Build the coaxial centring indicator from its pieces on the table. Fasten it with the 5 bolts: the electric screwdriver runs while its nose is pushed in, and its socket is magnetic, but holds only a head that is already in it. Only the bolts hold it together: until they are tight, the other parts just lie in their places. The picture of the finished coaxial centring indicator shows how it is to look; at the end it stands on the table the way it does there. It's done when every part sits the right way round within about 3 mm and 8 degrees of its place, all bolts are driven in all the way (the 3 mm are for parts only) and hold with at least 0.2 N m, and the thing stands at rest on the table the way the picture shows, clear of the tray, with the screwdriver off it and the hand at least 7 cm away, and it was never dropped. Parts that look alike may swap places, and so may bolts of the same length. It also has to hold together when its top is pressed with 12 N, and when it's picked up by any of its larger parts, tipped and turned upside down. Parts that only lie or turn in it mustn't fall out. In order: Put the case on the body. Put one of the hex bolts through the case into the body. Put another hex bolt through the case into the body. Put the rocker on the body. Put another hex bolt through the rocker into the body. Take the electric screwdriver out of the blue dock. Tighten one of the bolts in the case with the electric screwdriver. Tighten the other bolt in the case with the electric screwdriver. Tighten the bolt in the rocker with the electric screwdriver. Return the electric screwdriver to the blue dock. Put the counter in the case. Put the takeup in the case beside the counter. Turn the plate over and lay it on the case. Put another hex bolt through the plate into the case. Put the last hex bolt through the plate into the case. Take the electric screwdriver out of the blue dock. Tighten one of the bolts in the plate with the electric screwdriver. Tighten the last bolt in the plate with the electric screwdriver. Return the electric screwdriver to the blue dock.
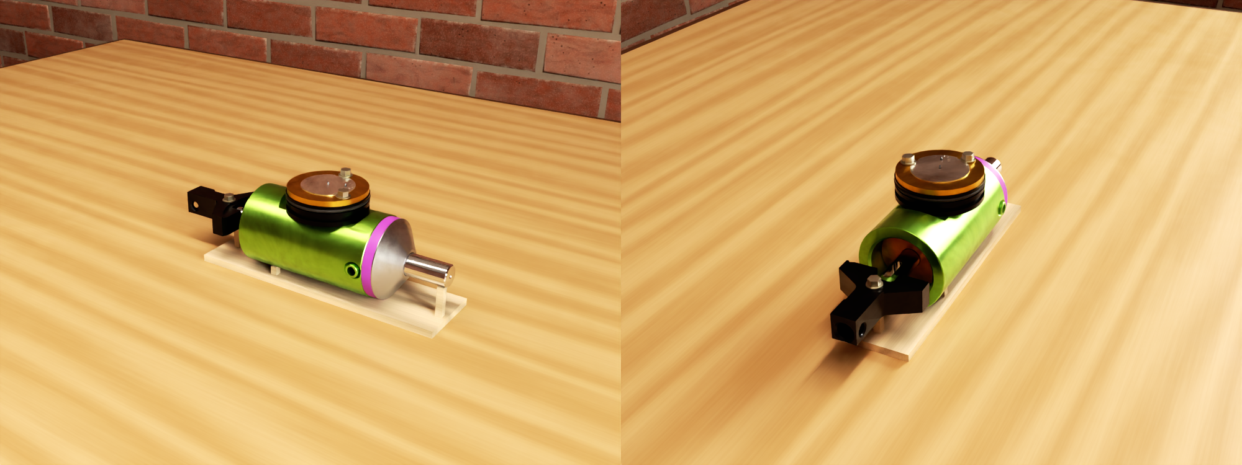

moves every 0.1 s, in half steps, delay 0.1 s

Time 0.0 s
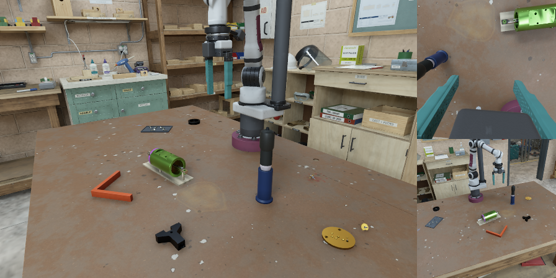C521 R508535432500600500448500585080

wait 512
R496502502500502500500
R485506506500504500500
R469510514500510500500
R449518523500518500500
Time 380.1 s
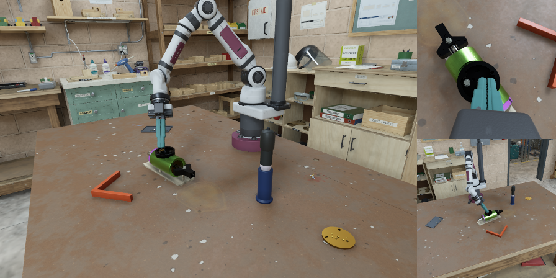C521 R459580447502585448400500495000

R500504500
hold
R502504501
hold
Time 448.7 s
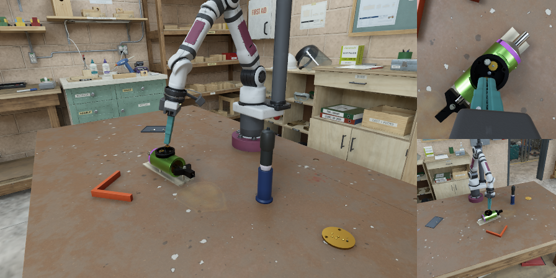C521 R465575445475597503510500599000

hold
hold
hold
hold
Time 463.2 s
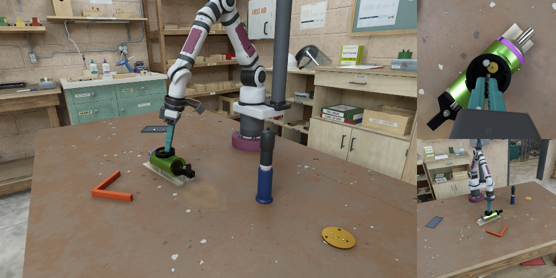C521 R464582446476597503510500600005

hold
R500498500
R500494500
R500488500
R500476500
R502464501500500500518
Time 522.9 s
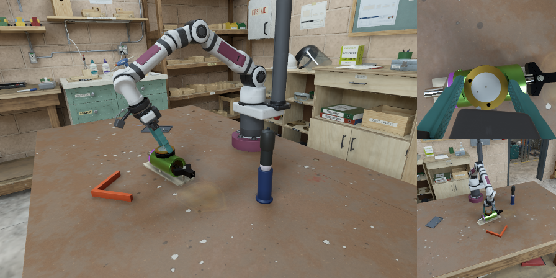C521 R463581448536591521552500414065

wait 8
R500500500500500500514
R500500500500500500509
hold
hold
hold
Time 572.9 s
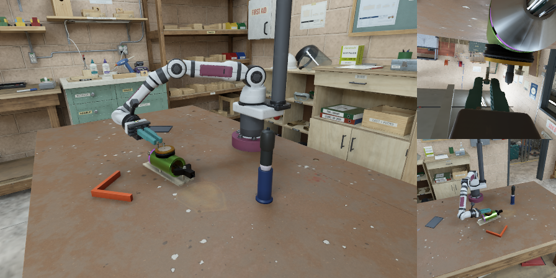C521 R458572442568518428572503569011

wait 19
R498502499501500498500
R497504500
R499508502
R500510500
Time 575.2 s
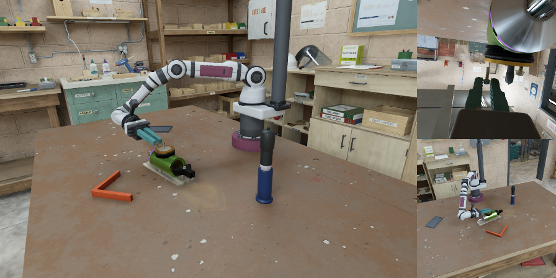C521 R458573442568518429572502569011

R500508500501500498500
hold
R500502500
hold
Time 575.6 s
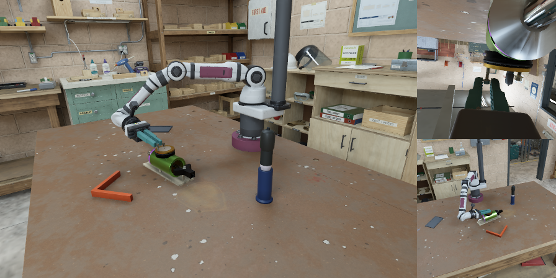C521 R458574442568518429572501569011

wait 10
R500502500
R500504500
R500506500
R500506500
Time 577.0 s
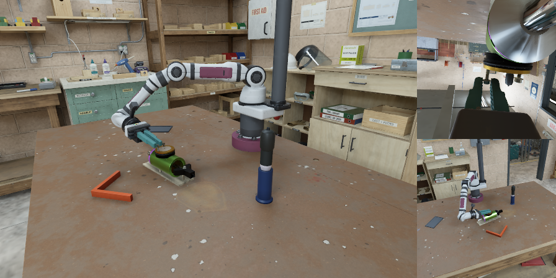C521 R458575442568517429572501569011

R502504501
hold
hold
hold
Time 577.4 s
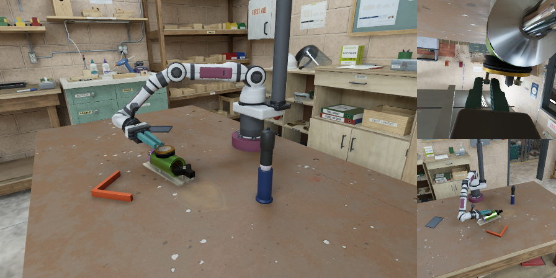C521 R458576442568517428573501569011

hold
hold
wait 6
R500502500
R500504500
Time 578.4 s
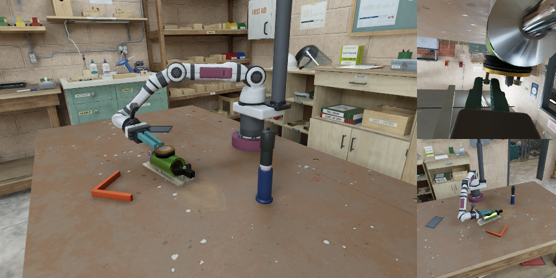C521 R458576442568517428572501569011

R500506500
R502508501
R500508500
R500508500
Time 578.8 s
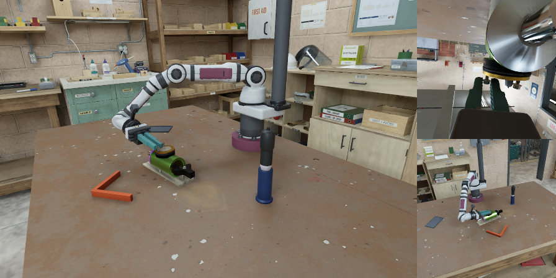C521 R458577442568517428573501569011

hold
hold
hold
hold
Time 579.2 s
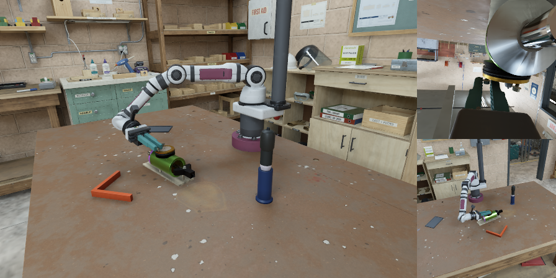C521 R458578442568517429572501569011

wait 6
R501502498499500502514
R501502498499500502507
R501502498500500500500
R500500500
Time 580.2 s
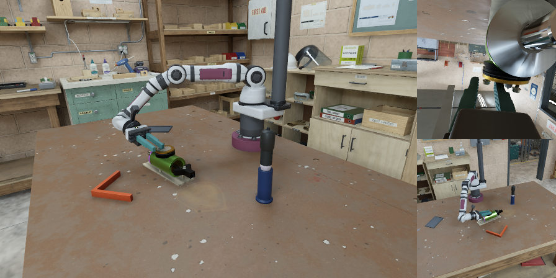C521 R458578442568517429572502569018

hold
hold
R499498502
R495492506
R490484513
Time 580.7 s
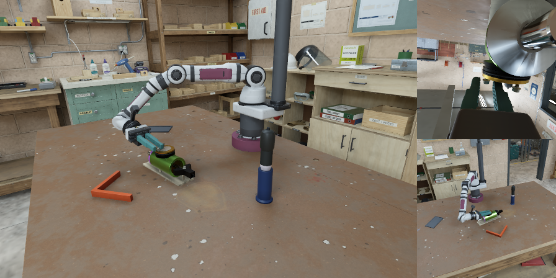C521 R458578442568517429572502569018

R484472518501500498500
R478464521
R481466518
R487474513
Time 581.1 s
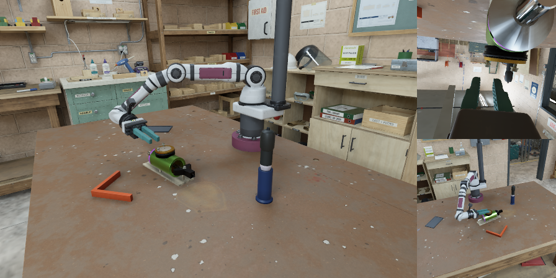C521 R454571446568518429572501569018

hold
hold
hold
hold
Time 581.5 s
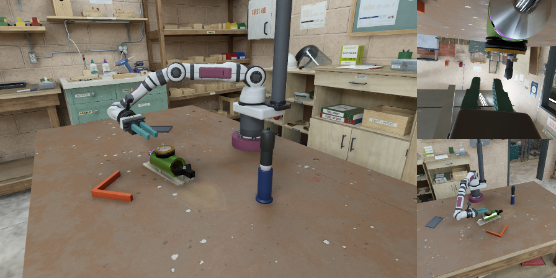C521 R453569447568518429572501569018

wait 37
R500500500500500500540
R507500495501498498540
R516500490506494499540
R533502475511486499533
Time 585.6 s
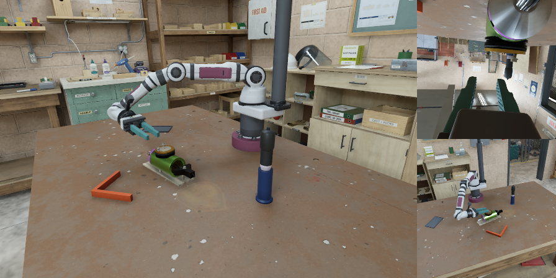C521 R454569446569518430572500570036

R553502458518478499500
R572498450523470503500
R586494448528466507500
R592488450530462511500
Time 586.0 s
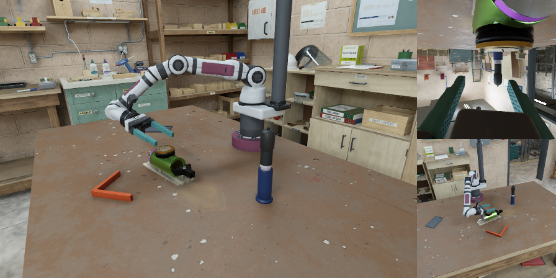C521 R467569437580528446558490581062

R593482453530460516500
R590476456527460524500
R585472460522460530500
R581464462518460535500
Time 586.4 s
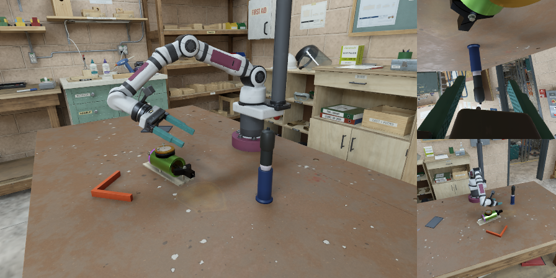C521 R487565428585548478536478591062

R578456465514460541500
R573452465505460545500
R566452465500458546500
R564452464493458545500
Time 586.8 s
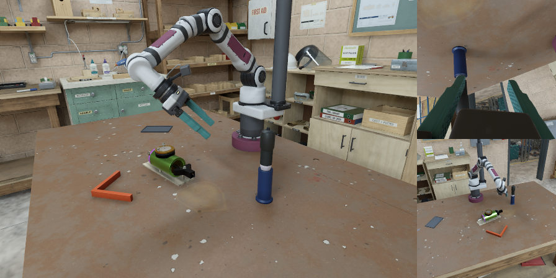C521 R503556420567574506514480597062

R564454461485458545500
R563458458481456544500
R563466455478452541500
R564478457476448537500
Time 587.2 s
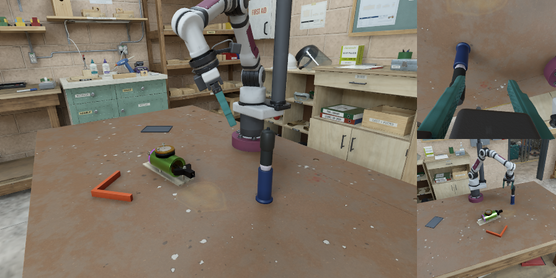C521 R517546412535593513486491599062

R568492459476444534500
R567508463478444528500
R562518470481448521500
R548520477486458515500
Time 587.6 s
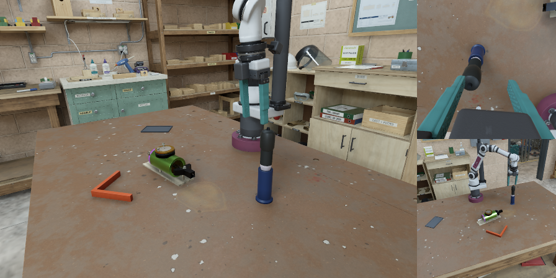C521 R531546404507600505449499586062

R534518486493472509500
R518512494496484505500
R507504498
hold
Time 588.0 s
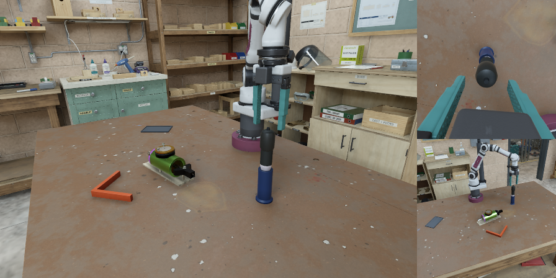C521 R538549401500600500433499574062

hold
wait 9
R500502500
R500510500
R498520499
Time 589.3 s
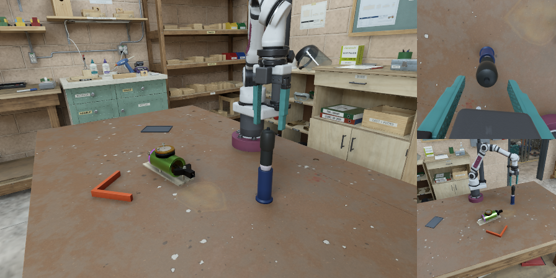C521 R538549401500600500433500575062

R498536499
R500548500
R500548500
R500542500
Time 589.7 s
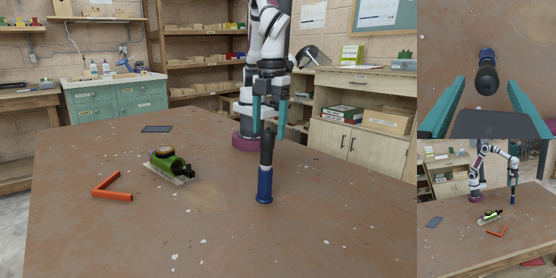C521 R538557401500600501433500575062

R499534502
R499522502
R499512502
hold
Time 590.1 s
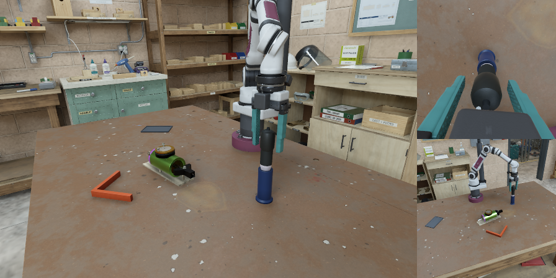C521 R537564401500600500433500575062

hold
R501500498500500500460
R501500498500500500460
R500500500500500500460
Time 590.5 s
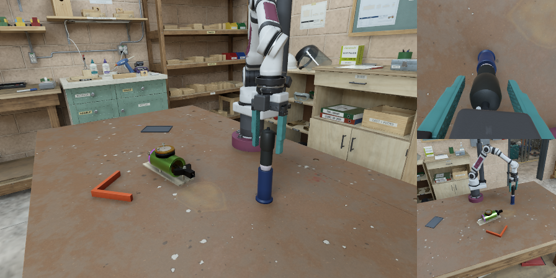C521 R537565401500600500433500575058

R500500500500500500460
R500500500500500500490
R500500500500500500490
R500500500500500500490
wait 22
R500496500
R500490500
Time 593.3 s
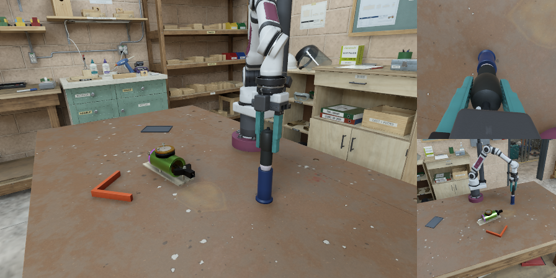C521 R537565401500600500433500575038

R498476499
R501460498
R501446498
R501438498
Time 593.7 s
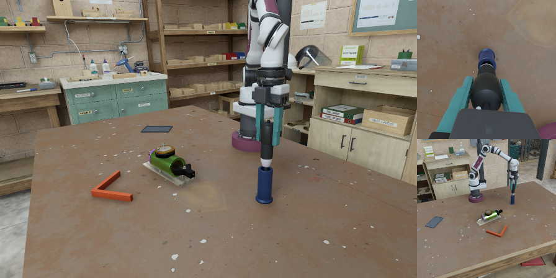C521 R538558401500600500433500575038

R500436500
R496438499
R484444500500504500500
R466452504500510500500
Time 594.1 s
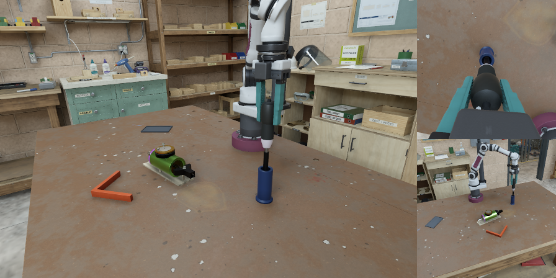C521 R537545401500600500434500575038

R446466511500516500500
R424482516500522503500
R410492521502526501500
R403496526500530500500
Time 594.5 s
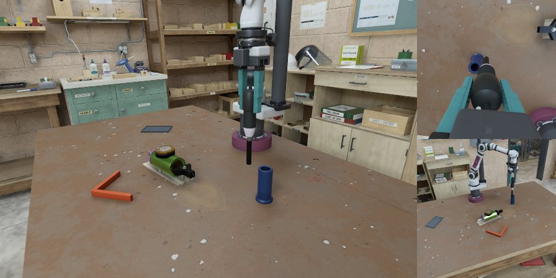C521 R524539403501600500444500583038

R399498532499530502500
R399500538500530503500
R404500544502530501500
R407498551502532501500
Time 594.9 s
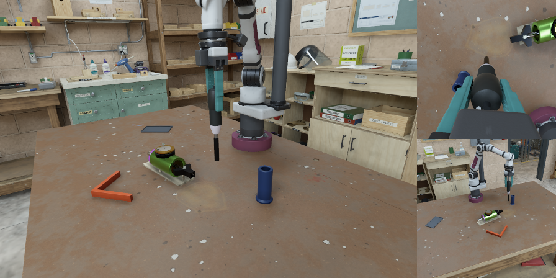C521 R502539410501600500464501593038

R410496557500532503500
R415496560500530503500
R419496564502530501500
R420496570502530501500
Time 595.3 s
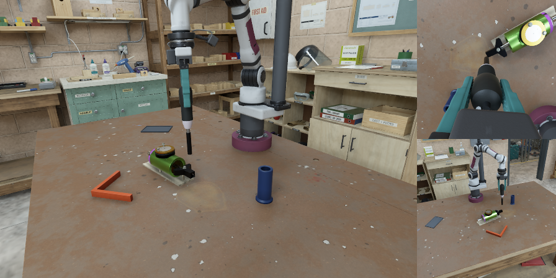C521 R483538422501600499487501599038

R424496575502530501500
R428496579502532501500
R435498576502530501500
R447500571502526501500
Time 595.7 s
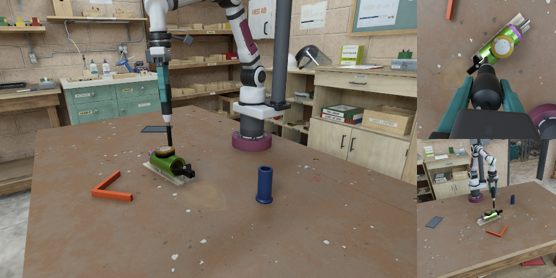C521 R467537438501600499510501600038

R462500559502520501500
R474500540502514501500
R486502522
R495500509502502501500
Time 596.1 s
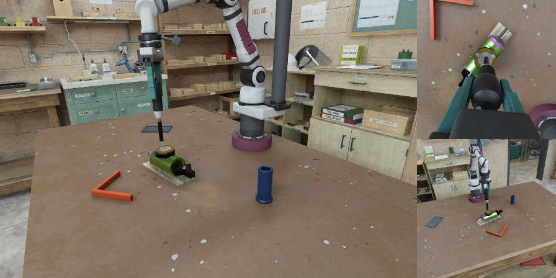C521 R459537449501600499523500597038

hold
hold
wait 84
R498500499501500498500
R496500499502500497500
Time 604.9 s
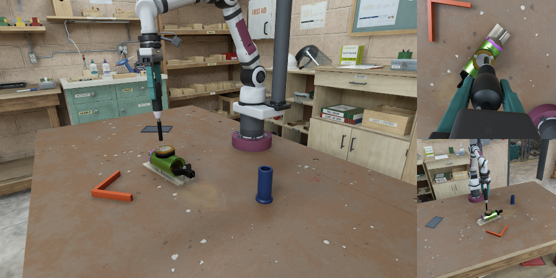C521 R459538450500600500523500597038

R492502501505500494500
R489502504507502491500
R490504503506502489500
R492506501505500491500
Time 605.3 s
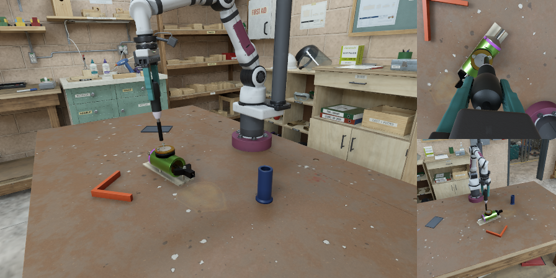C521 R458538450505600504523495597038

R493508502505500494500
R496508502
R500508500
hold
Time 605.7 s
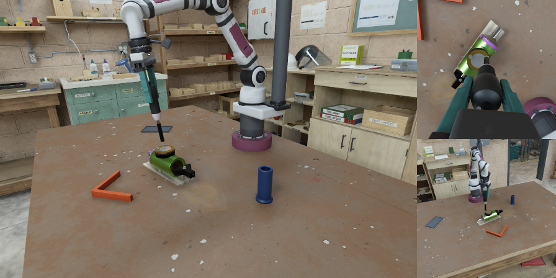C521 R456540450510599507523491597038

R500502500
hold
R502500501
hold
